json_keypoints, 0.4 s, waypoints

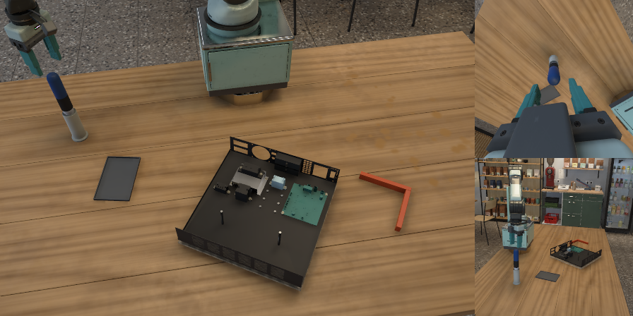R 140 -522 272, -2 -2 -100, -83 56 1, 58. Camera 1050 -164 892, -64 8 -76, 15 99 -2
{"arm": {"points": [143.1, -519.4, 391.5, 172.5, -544.0, 271.3, 107.8, -500.0, 271.9]}}

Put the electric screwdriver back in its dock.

{"arm": {"points": [143.3, -518.7, 401.6, 172.7, -543.0, 281.2, 108.0, -499.0, 282.0]}}
